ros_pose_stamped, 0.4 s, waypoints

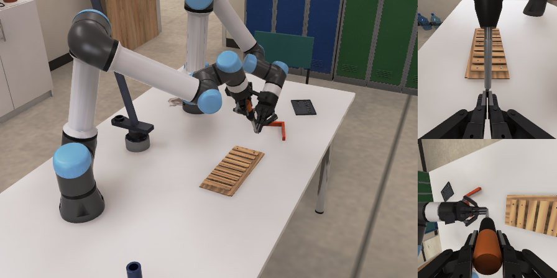R 433 125 221, 3 54 -84, -1 -84 -54, 33. L 438 247 70, -2 -76 -65, -100 2 1, 2. Camera 1014 -1300 1013, -40 76 -52, 89 45 -2
right_pose: {position: {x: 0.4334, y: 0.1252, z: 0.2207}, orientation: {x: -0.960, y: 0.010, z: -0.013, w: 0.280}}
right_gripper: {position: 0.0331}
left_pose: {position: {x: 0.4378, y: 0.2474, z: 0.0701}, orientation: {x: 0.636, y: -0.648, z: 0.290, w: 0.303}}
left_gripper: {position: 0.0019}

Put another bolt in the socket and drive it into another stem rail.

right_pose: {position: {x: 0.4335, y: 0.1244, z: 0.2219}, orientation: {x: -0.959, y: 0.011, z: -0.012, w: 0.281}}
right_gripper: {position: 0.0147}
left_pose: {position: {x: 0.4368, y: 0.2425, z: 0.0785}, orientation: {x: 0.633, y: -0.652, z: 0.293, w: 0.299}}
left_gripper: {position: 0.0000}
